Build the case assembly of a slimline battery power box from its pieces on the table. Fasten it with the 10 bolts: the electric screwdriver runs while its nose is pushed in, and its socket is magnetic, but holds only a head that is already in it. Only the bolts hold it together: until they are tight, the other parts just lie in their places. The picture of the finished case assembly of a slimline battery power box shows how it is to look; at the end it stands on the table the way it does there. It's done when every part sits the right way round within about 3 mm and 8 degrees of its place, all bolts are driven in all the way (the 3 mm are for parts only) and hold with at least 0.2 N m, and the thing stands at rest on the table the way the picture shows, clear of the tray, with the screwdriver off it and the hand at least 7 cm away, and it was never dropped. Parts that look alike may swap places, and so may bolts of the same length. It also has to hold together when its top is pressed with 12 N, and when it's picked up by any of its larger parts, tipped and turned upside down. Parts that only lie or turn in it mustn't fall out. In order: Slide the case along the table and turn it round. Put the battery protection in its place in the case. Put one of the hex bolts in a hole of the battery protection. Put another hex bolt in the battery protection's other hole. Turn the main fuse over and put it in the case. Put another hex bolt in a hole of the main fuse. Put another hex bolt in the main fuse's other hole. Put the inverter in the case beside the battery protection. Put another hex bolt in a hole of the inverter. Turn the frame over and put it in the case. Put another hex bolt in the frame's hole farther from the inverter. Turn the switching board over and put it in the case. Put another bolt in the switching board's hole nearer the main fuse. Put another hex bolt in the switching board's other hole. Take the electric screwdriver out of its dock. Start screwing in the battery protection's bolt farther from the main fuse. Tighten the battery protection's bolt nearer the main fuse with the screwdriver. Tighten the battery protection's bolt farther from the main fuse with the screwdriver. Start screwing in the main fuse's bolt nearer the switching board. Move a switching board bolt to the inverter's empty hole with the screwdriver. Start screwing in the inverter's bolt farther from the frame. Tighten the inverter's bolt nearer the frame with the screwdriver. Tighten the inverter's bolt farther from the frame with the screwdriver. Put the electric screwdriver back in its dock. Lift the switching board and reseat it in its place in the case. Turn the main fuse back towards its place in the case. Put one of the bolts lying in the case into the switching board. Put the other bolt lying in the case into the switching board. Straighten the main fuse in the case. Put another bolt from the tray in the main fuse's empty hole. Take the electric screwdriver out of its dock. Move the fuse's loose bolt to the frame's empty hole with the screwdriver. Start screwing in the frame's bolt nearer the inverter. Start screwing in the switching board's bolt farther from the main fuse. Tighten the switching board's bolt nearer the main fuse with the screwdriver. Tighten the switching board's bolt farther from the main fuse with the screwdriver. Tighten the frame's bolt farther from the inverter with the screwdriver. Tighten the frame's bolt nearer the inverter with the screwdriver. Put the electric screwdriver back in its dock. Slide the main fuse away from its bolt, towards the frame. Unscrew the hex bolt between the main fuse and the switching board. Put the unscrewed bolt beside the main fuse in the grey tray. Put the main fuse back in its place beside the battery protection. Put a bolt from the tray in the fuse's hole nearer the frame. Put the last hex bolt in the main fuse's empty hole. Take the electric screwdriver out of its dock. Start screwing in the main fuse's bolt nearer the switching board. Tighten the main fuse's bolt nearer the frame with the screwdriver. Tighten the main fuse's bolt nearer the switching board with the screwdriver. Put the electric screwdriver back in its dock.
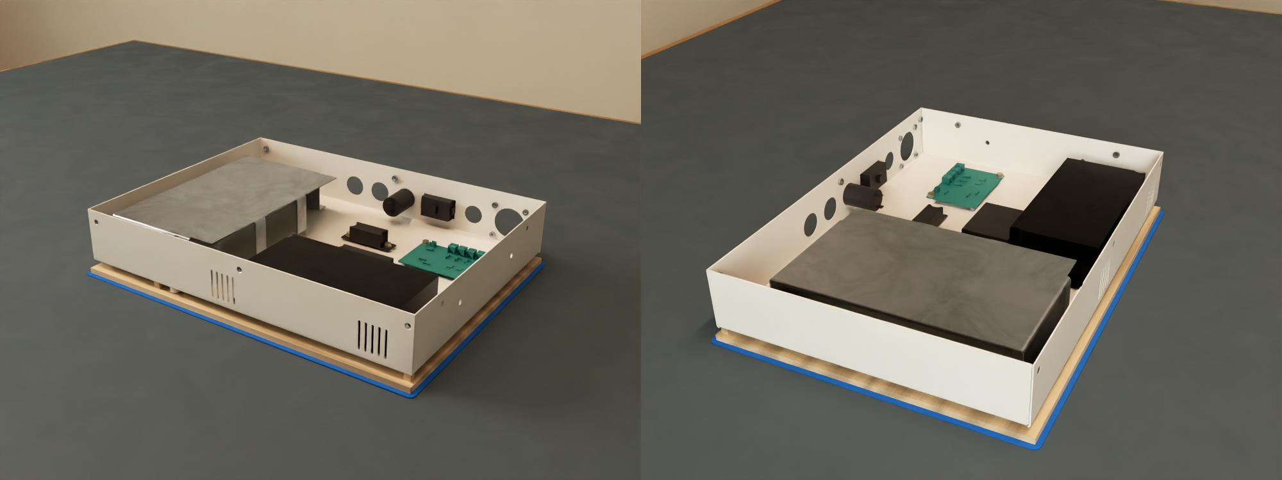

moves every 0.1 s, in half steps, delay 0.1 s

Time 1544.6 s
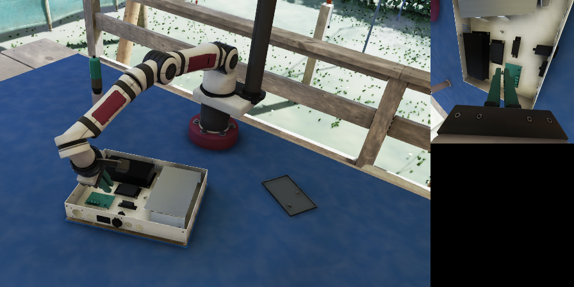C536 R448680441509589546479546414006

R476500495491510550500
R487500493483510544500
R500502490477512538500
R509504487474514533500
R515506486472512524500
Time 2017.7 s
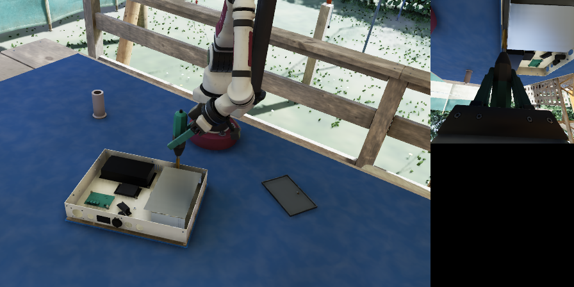C536 R487660469437575517474500403034

hold
hold
hold
hold
hold
hold
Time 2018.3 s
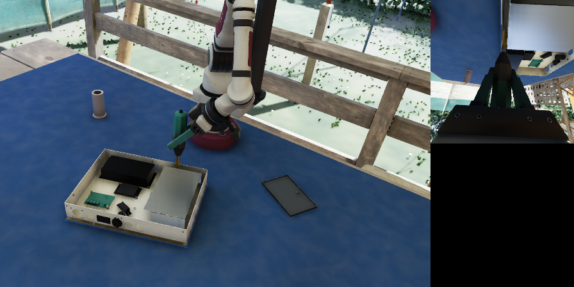C536 R487660469437575517474500403034

hold
hold
hold
hold
hold
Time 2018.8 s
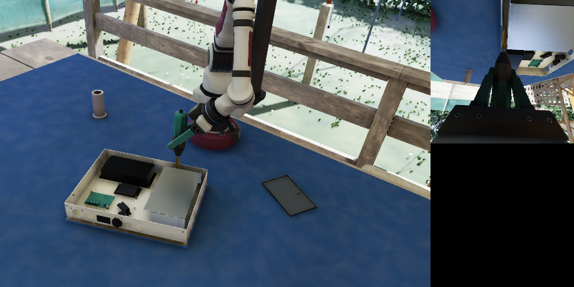C536 R487660469437575517474500403034

hold
hold
hold
hold
hold
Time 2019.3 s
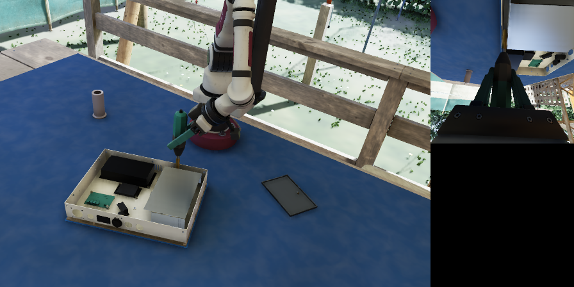C536 R487660469437575517474500403034

hold
hold
R502498501
hold
hold
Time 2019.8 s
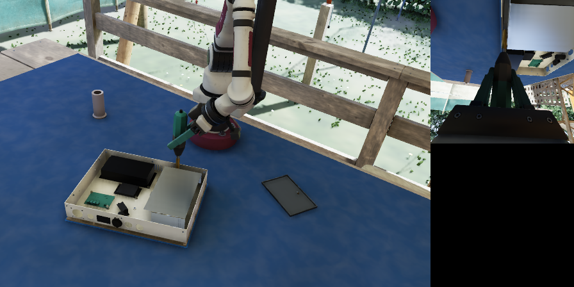C536 R487660469436575517474500403034

hold
R502500501
hold
hold
hold
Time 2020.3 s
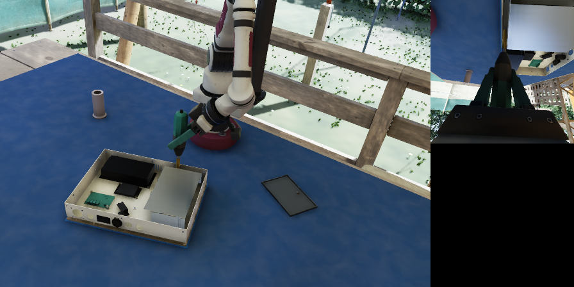C536 R487661470436575517474500403034

hold
hold
hold
hold
hold
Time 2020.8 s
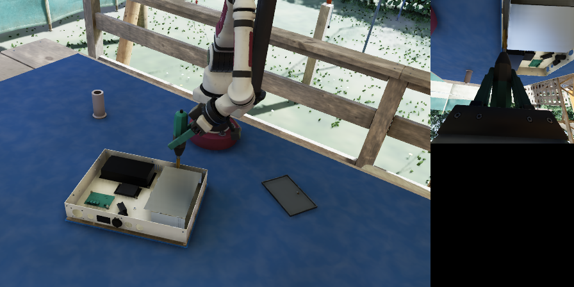C536 R487661470436575517474500403034

hold
hold
hold
hold
hold
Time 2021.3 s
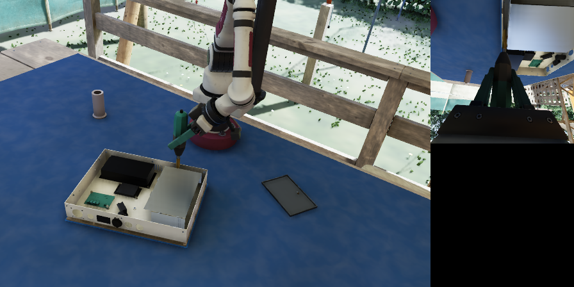C536 R487661470436575517474500403034

hold
hold
hold
hold
hold
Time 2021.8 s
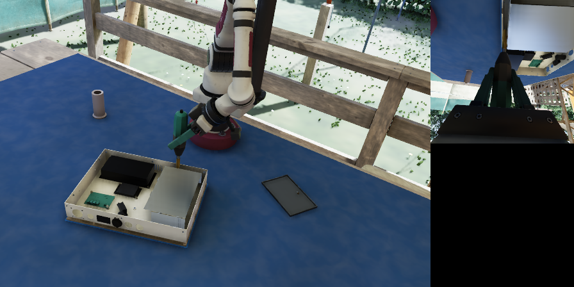C536 R487661470436575517474500403034

hold
hold
hold
hold
hold
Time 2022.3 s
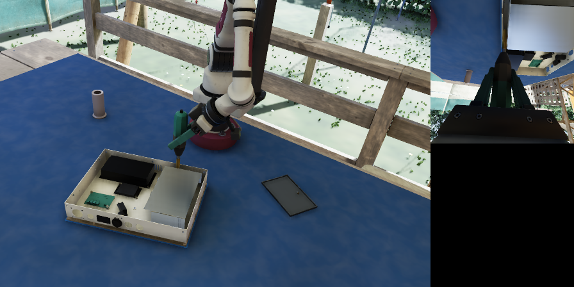C536 R487661470436575517474500403034

hold
hold
hold
hold
hold
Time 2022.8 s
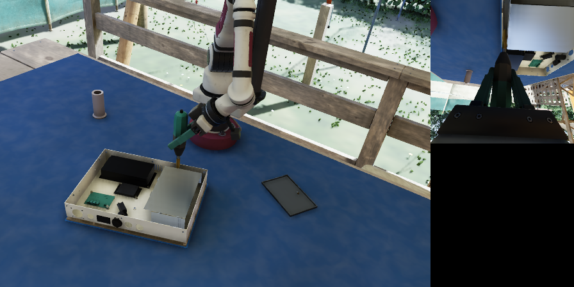C536 R487661470436575517474500403034

hold
hold
hold
hold
hold
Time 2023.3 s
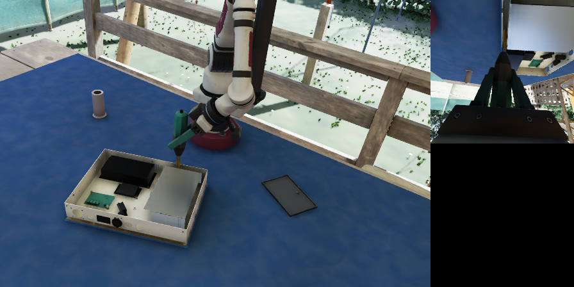C536 R487661470436575517474500403034

hold
hold
hold
hold
hold
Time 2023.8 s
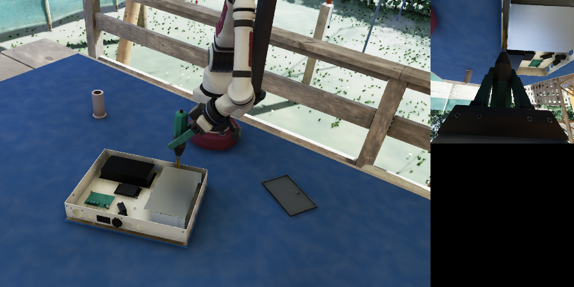C536 R487661470436575517474500403034

hold
hold
hold
hold
hold
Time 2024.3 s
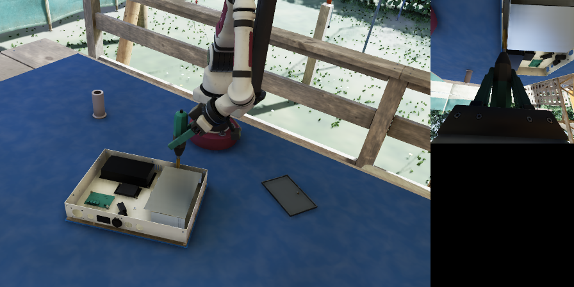C536 R487661470436575517474500403034

hold
hold
hold
hold
hold
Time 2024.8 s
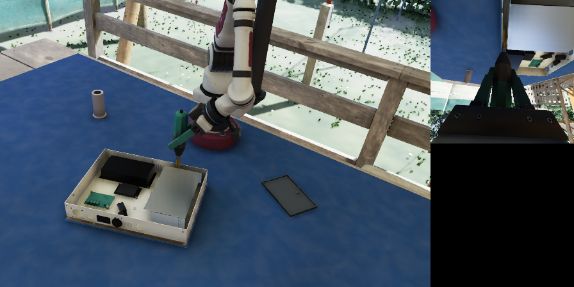C536 R487661470436575517474500403034

hold
hold
hold
hold
hold
hold
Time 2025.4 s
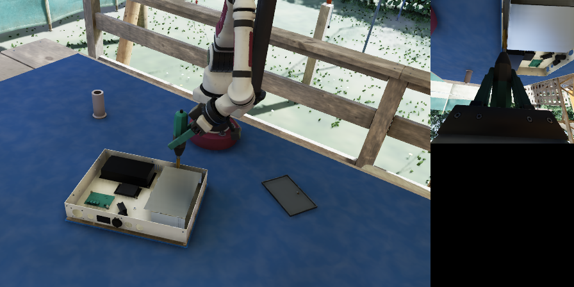C536 R487661470436575517474500403034

hold
hold
hold
hold
hold
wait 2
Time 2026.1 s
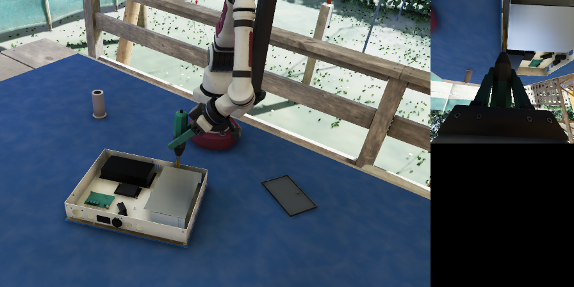C536 R487661470436575517474500403034

hold
hold
hold
hold
hold
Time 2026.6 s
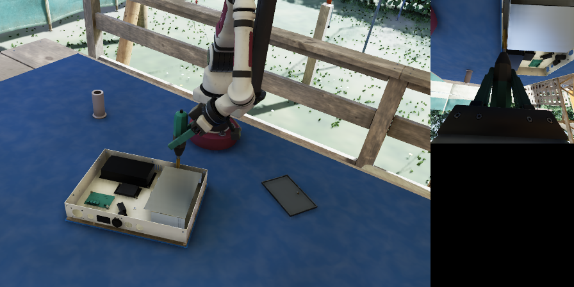C536 R487661470436575517474500403034

hold
hold
hold
hold
hold
